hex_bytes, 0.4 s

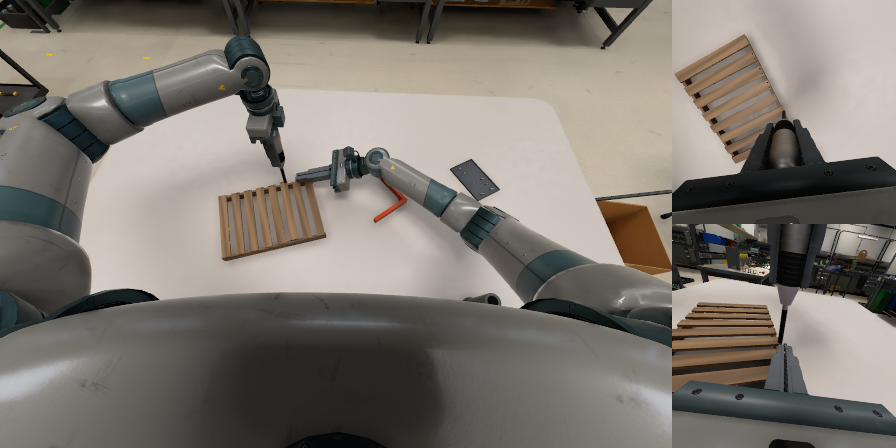R -117 664 472, -93 35 5, 6 0 100, 2. L -168 550 465, 0 100 1, 6 -1 100, 36. Base. Camera 710, 0 91 42, 100 0 0

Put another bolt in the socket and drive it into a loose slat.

800800800800800800F73800800800800800800FF3800800800
